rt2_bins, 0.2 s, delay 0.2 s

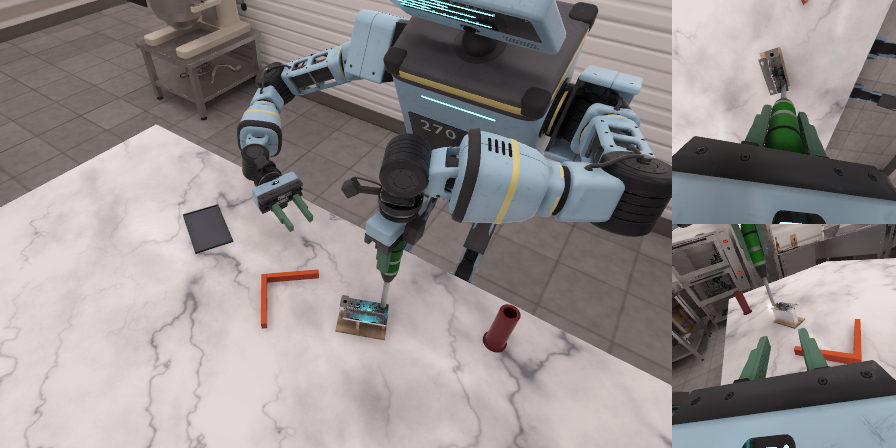R 476 -202 113, 33 93 -17, 94 -34 -4, 40. L 530 58 214, 0 -1 -100, -100 7 0, 35. Base. Camera 990 261 798, -58 -40 -71, -58 81 1

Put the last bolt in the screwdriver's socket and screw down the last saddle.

0 128 128 128 128 128 128 161 128 128 127 128 128 128 255 128 128 128
